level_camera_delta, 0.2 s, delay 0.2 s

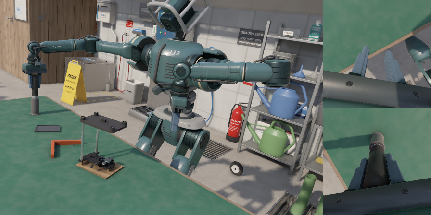R -644 423 1462, 1 100 0, -67 0 -74, 32. L 93 357 928, 0 100 -1, -4 1 100, 30. Base. Camera 1348, 4 30 95, 99 -13 0

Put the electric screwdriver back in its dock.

R499501500500500501527 L500500500 B500500500
